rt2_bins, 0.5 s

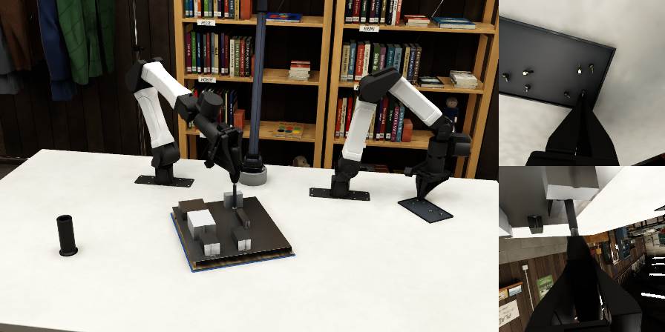R 268 -16 155, 54 73 -43, -80 59 0, 33. L 70 558 15, 1 0 -100, -81 -59 -1, 1. Camera 1689 208 791, -91 -12 -40, -14 99 2

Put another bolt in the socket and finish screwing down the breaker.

0 128 128 128 128 127 128 178 128 128 134 129 128 129 255
